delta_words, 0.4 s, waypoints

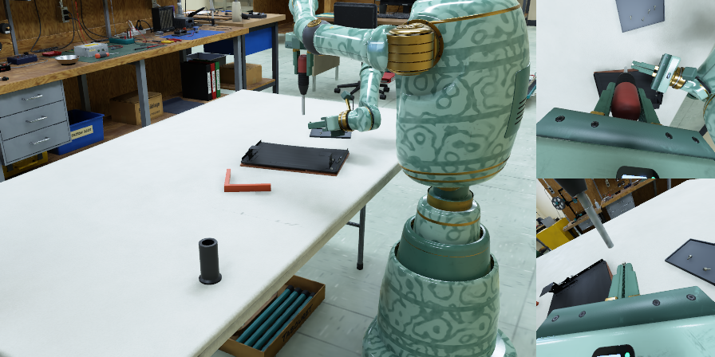R 140 570 1831, -77 28 57, 62 16 77, 2. L 108 388 1843, 0 100 -1, 81 -1 -59, 36. Base. Camera 648, -1 38 92, 100 2 0

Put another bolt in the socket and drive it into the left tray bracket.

R left 16 up 2 away 5 tipaway 9 ccw 3 tipright 3 close 2 L right 1 up 1 tipaway 0 close 10
